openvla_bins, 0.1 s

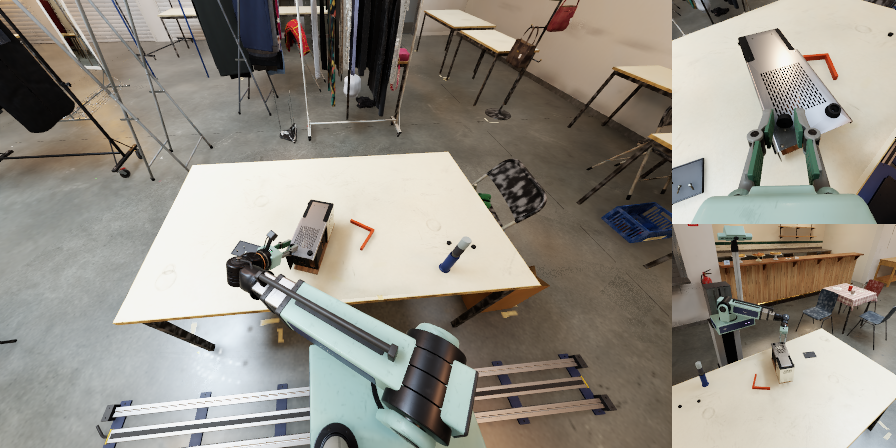R -172 83 852, 50 -25 83, 82 45 -36, 26. Base. Camera 1658, 0 -63 -78

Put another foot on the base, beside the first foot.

128 127 128 117 121 133 69 128 128 128
